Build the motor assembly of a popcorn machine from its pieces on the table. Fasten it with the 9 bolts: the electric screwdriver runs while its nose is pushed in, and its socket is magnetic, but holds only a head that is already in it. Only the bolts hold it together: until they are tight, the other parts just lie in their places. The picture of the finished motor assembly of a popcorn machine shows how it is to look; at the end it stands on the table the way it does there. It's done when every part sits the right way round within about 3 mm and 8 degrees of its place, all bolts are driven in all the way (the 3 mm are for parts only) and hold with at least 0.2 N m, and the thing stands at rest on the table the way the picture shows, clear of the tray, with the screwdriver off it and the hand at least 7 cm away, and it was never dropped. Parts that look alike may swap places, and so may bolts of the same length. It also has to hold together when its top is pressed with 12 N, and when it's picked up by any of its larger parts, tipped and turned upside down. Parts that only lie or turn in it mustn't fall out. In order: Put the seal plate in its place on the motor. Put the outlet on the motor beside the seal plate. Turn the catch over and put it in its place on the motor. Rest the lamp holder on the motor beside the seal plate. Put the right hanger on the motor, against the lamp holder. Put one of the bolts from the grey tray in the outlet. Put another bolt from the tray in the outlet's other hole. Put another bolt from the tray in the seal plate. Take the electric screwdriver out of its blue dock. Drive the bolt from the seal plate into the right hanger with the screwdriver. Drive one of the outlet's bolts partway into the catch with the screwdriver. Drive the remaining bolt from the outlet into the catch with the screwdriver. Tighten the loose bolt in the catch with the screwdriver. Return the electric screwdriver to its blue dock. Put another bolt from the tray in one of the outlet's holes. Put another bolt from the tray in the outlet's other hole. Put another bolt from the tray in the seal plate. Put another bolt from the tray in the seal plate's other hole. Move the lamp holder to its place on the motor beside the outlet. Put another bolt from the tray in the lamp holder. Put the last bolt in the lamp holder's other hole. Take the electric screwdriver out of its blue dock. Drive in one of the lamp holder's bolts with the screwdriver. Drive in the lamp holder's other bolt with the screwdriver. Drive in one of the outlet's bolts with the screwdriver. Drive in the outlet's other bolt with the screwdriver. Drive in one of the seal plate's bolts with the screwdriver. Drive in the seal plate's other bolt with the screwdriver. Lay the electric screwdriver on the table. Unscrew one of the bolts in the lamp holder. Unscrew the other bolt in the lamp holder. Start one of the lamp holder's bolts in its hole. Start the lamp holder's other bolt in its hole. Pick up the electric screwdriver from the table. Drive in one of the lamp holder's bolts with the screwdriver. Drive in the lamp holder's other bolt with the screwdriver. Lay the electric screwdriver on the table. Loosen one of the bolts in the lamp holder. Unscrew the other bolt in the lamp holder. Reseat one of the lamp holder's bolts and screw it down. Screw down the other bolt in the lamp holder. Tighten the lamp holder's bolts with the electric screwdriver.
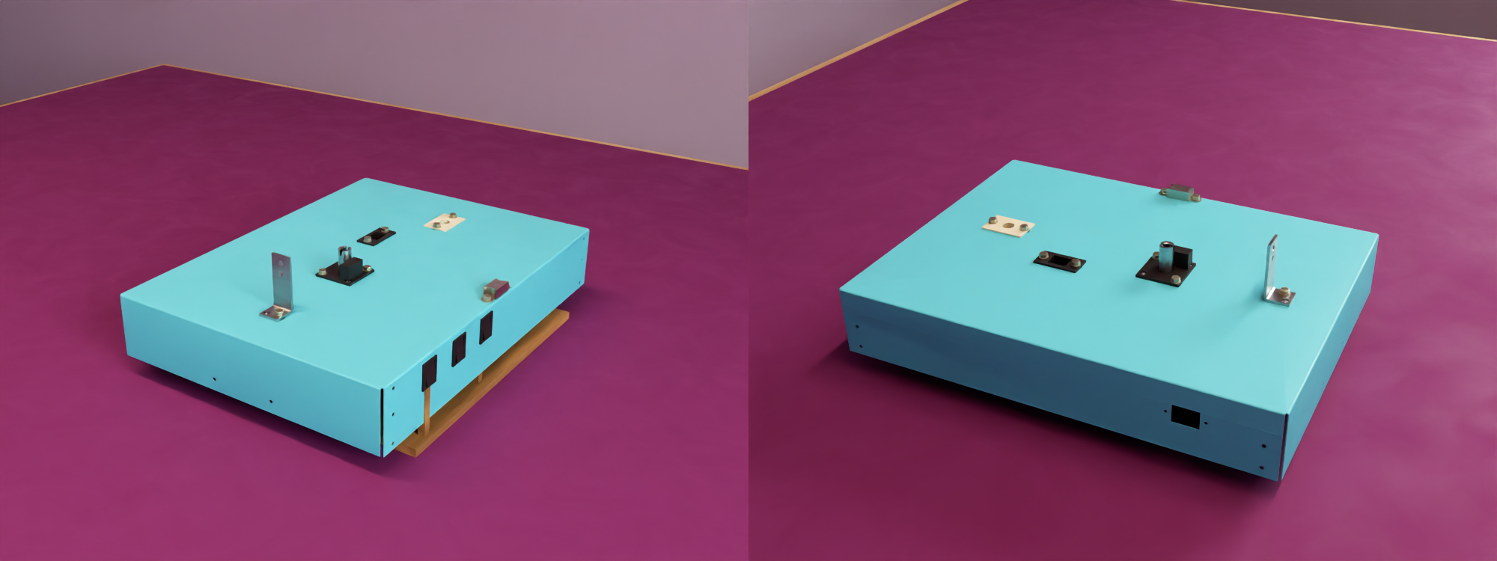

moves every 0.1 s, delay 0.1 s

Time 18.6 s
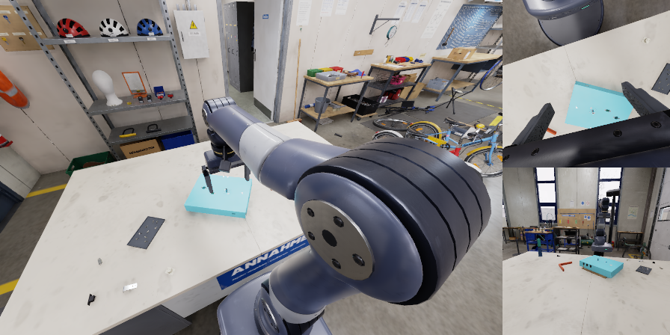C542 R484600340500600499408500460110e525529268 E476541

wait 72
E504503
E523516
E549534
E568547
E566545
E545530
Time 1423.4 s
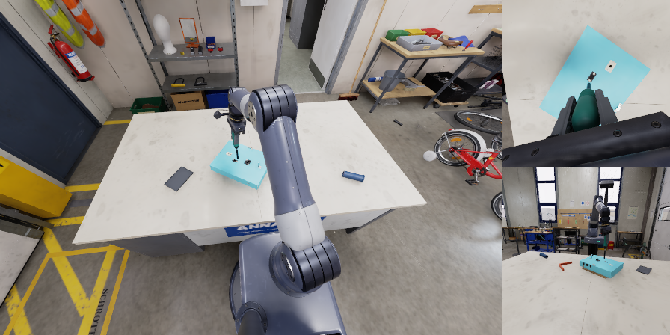C554 R472653403487599493458501591031e506559335 E494554

hold
hold
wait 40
R501493499
R502484498
R509481496
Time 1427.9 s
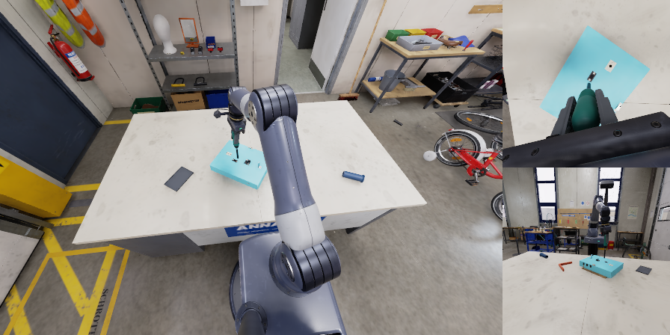C554 R472650403487599493458501591031e506558334 E494554

R519484492501501500500
R526492489
R529498490
R527505491
R522509492
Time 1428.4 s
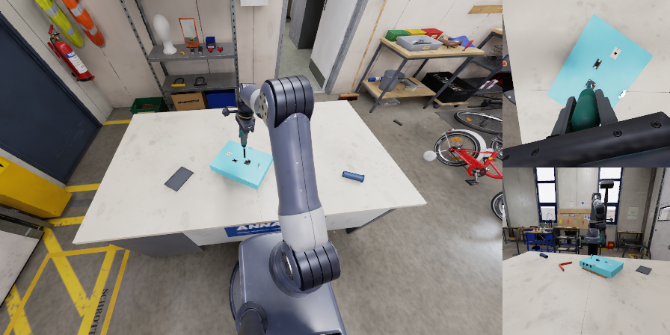C554 R483647399486599494459500591031e512552330 E494554

R515511493
R507511496499501500500
R502507498
R501502499
R501499499
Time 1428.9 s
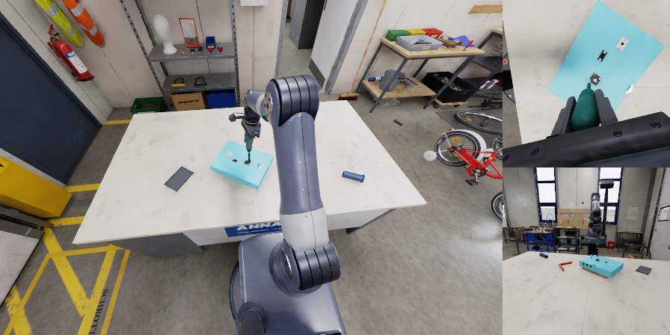C554 R489653397486599493460501592031e514552330 E494554

hold
hold
hold
R500498499501500500500
hold
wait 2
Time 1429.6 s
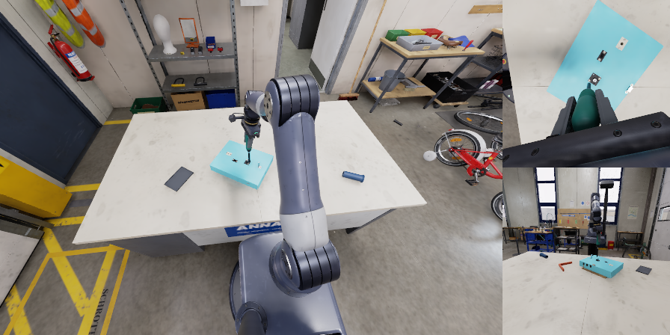C554 R488653397486599494460500592031e514551330 E494554

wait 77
R501499499
R500501499
R498503499
R497504498
R498503498
R499503499
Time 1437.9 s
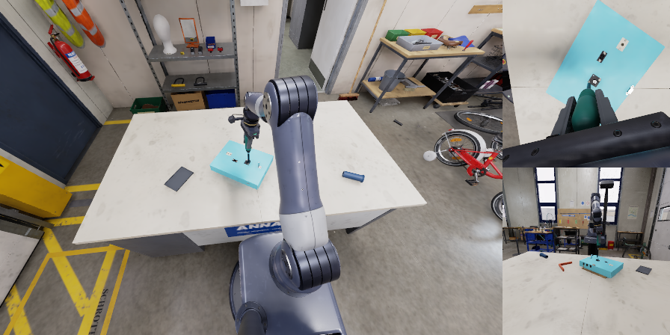C554 R487655397487599494460500592031e513552331 E494554

R499503499
R499503499
R499503499
hold
hold
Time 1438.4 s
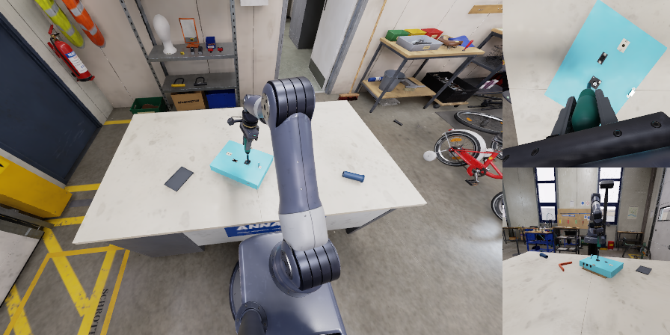C554 R486657397486599494460500592031e513554332 E494554

hold
R501499499
hold
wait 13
R501499498
R502500498
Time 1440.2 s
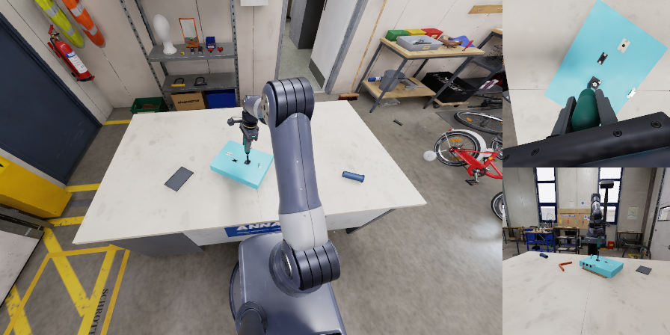C554 R486658397486599494460500592031e513554332 E494554

hold
hold
R501499499
R501500499
hold
hold
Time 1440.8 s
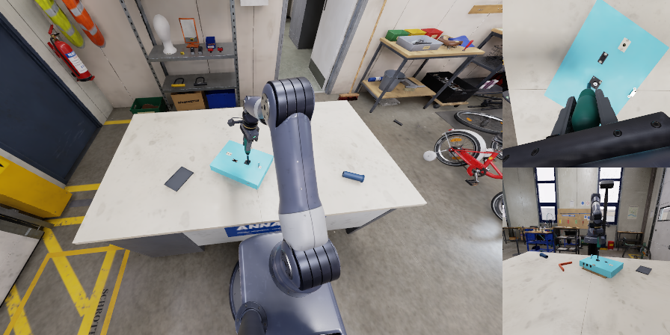C554 R487658397486599494460500592031e513554332 E494554

R501499499
R501499500
R501500500
hold
hold
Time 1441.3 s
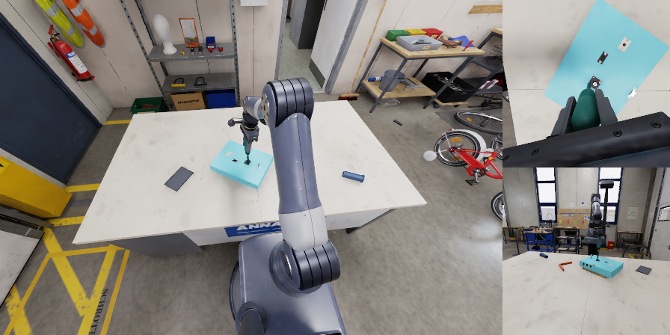C554 R487659397486599494460500592031e513554332 E494554

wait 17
R501500499
R501502499
R501503499
hold
R501502499
R501503499
hold
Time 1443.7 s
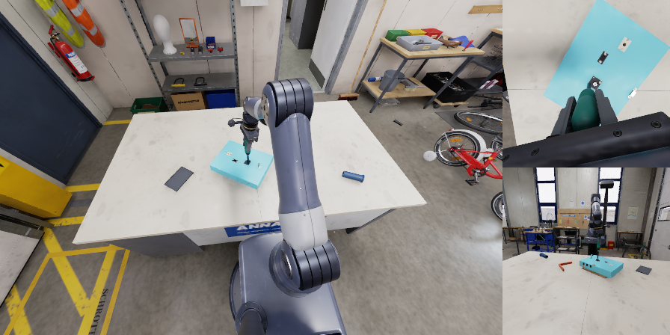C554 R487659397486599494460500592031e513554333 E494554

hold
R501503499
hold
hold
hold
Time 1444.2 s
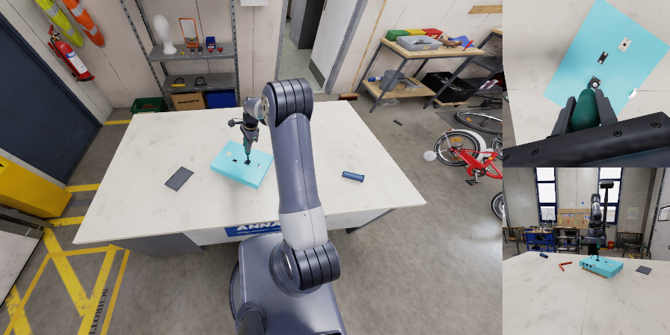C554 R487660397486599494460500592031e513554333 E494554

R501503499
hold
R501503499
hold
R501503499
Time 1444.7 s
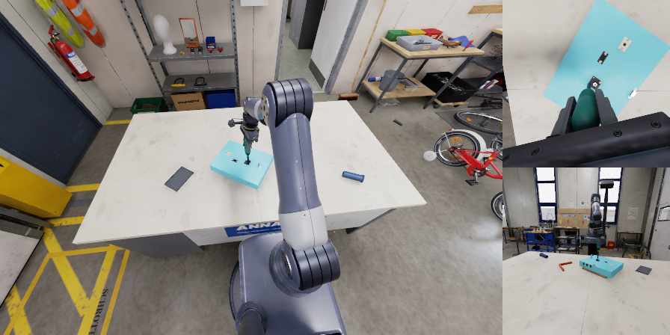C554 R487660397486599494460500592031e513555333 E494554

hold
R501503499
hold
R501504499
hold
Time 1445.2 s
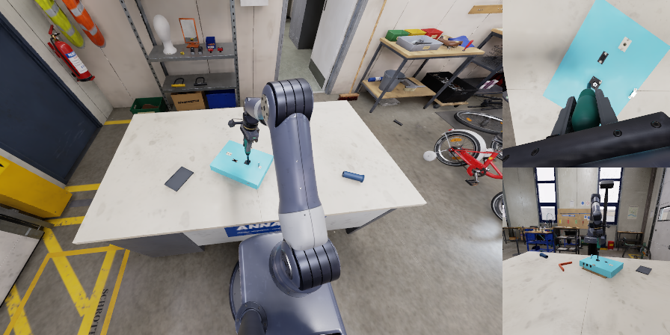C554 R487660397486599494460500592031e513555333 E494554

R501503499
hold
hold
hold
hold
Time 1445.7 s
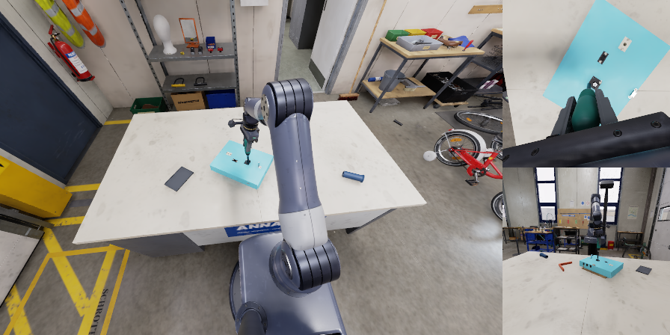C554 R487660397486599494460500592031e513555333 E494554

R501504499
hold
R501503499
hold
hold
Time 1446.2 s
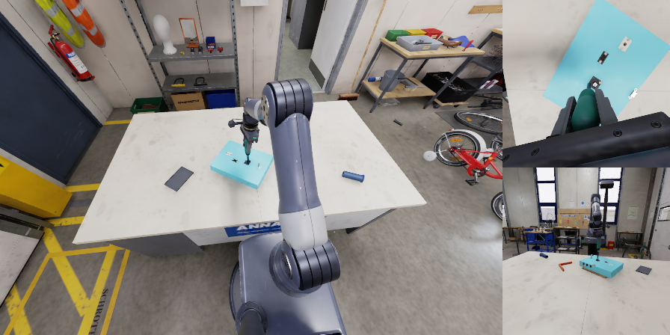C554 R487660397486599494460500592031e513555333 E494554

hold
hold
R501504499
hold
R501503499
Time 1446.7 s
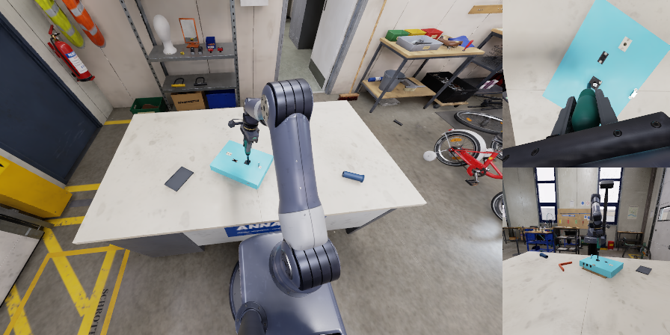C554 R487660397486599494460500592031e513555333 E494554

hold
hold
hold
R501504499
hold
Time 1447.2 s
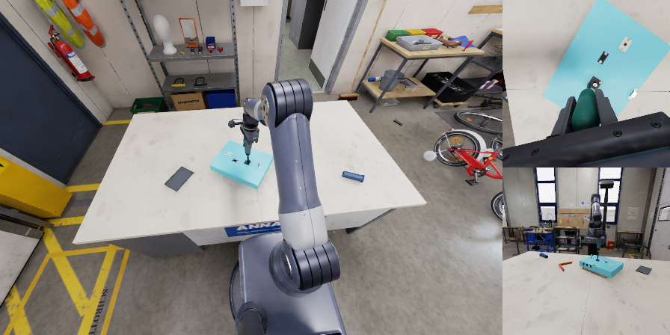C554 R487660397486599494460500592031e513555333 E494554

hold
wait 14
R501503499
R501500499
R501496499
R500491499
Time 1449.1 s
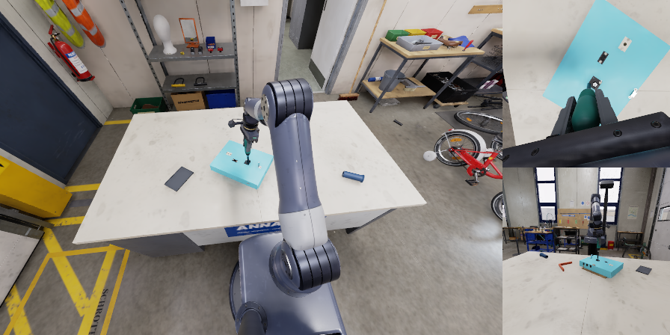C554 R487660397486599494460500592031e513555333 E494554

R501485500
R504480500
R506482499
R505489499
hold
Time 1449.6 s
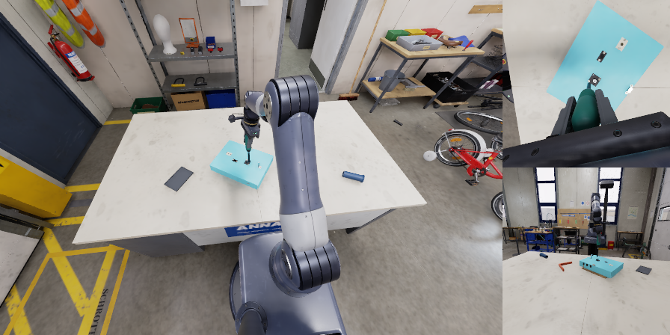C554 R488652397486599494460500592031e514551330 E494554

R501499499
hold
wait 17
R501497499
R501491500
R500485501500503500500
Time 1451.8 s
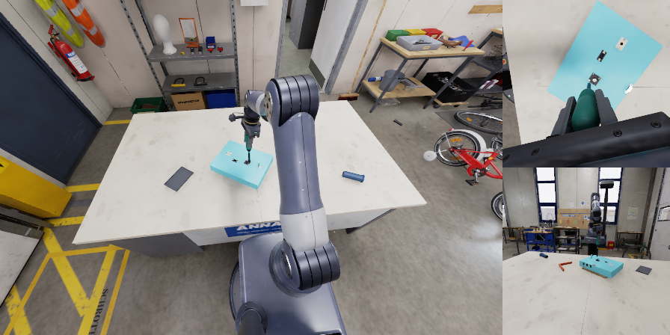C554 R488651398486599494460500592031e514551330 E494554

R498487506500511500500
R497493512500519500500
R495499515500523500500
R495504514500523500500
R497508510500516500500
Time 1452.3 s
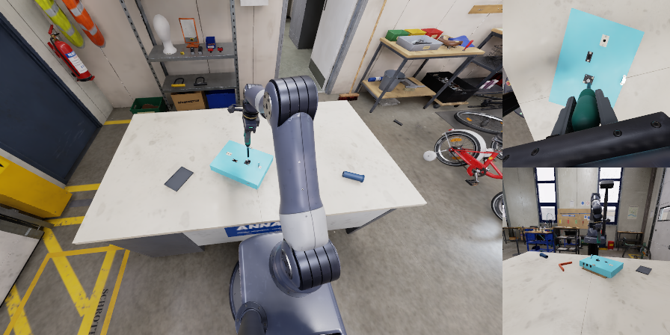C554 R486649403486599497488501599031e514552331 E494554

R499510505501509500500
R500506501501504500500
R501501499
hold
hold
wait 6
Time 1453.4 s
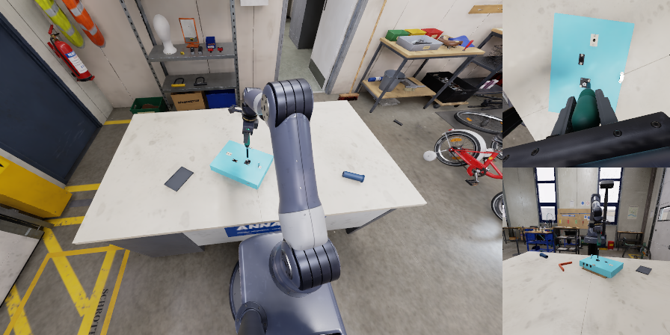C554 R485653406486599500501501600031e513555333 E494554

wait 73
R500500499500499500500
R499501499500498500500
R498502499500497500500
R499503499500497500500
R499504499500497500500
R499504499500497501500
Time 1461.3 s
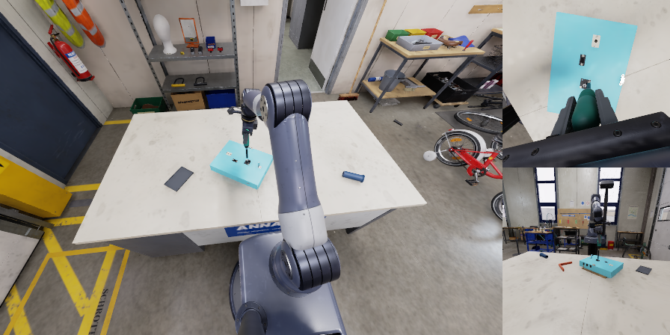C554 R485655406486599499497501600031e512556334 E494554

R499504499
R500504499500499500500
R501503499
R501501499
hold
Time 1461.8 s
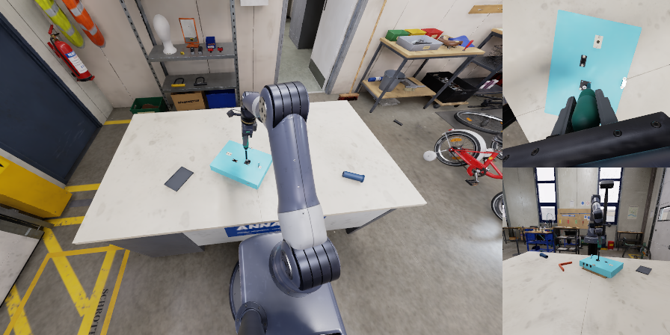C554 R484657406485599498494501600031e512558335 E494554

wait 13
R501499499
R501500499
hold
R501499499
R501499499
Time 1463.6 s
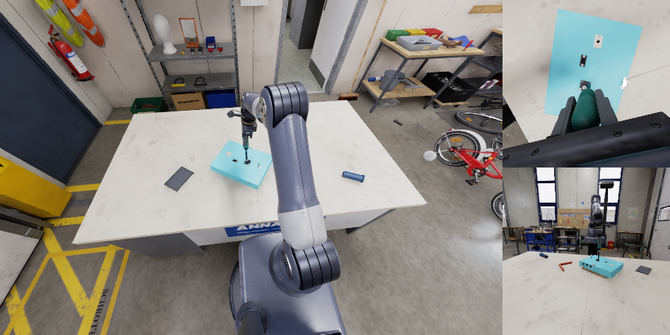C554 R484658405485599498494501600031e512558335 E494554

R501500499
hold
R501499499
R501499499
hold
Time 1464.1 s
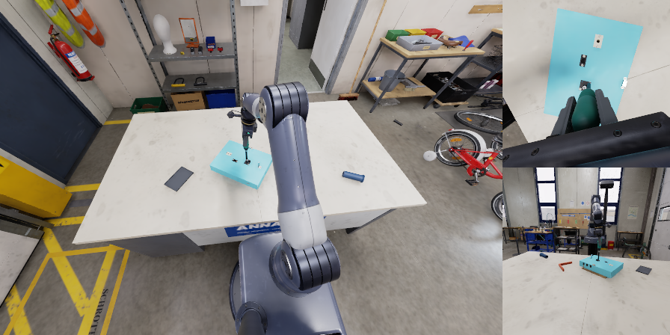C554 R484658405485599498494501600031e512558335 E494554

R500499500
R500499500
R500500500
R501498499
R500498499
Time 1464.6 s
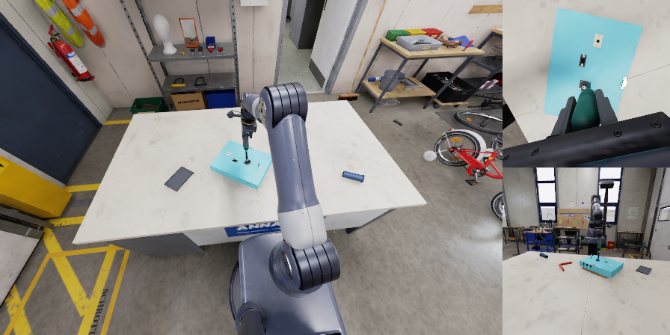C554 R484659406486599498494501600031e512558336 E494554

hold
hold
hold
hold
hold
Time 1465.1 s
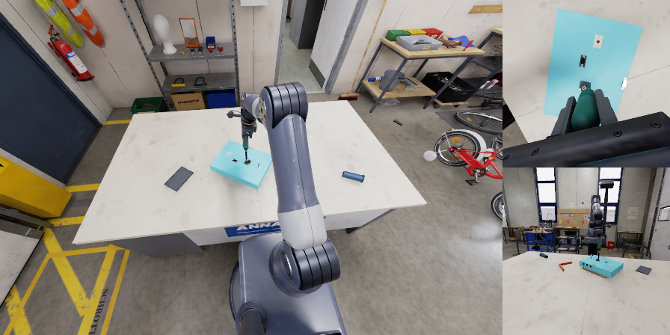C554 R484659406485599498494501600031e512558336 E494554

hold
hold
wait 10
R502499499
R501500499
hold
